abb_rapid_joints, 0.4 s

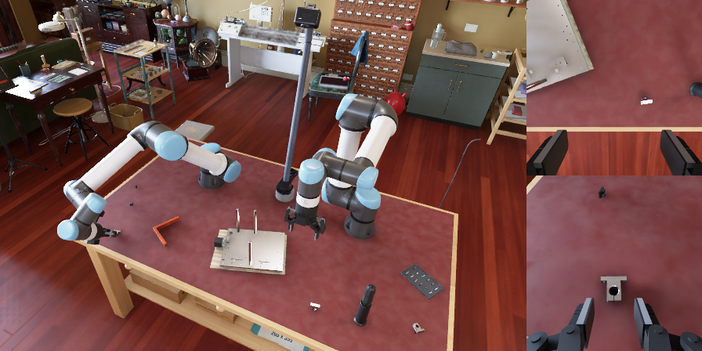R joints -21 47 66 76 112 -28, 652 -597 59, -65 -16 -74, -25 97 1, 40. L joints 4 -6 101 95 90 4, 498 260 314, 2 0 -100, 0 100 0, 85. Camera 1371 489 1252, -72 -33 -61, -42 91 2
T_ROB_R: MoveAbsJ [-20.6,47.1,66.3,76.4,112.1,-27.6], vmax, fine, tool0;
T_ROB_R: g_MoveTo 40.1;
T_ROB_L: MoveAbsJ [3.6,-5.9,100.6,94.7,90.0,3.7], vmax, fine, tool0;
T_ROB_L: g_MoveTo 85.4;

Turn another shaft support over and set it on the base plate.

T_ROB_R: MoveAbsJ [-20.1,48.1,66.9,76.0,114.3,-27.0], vmax, fine, tool0;
T_ROB_R: g_MoveTo 35.5;
T_ROB_L: MoveAbsJ [3.6,-5.9,100.5,94.7,90.0,3.6], vmax, fine, tool0;
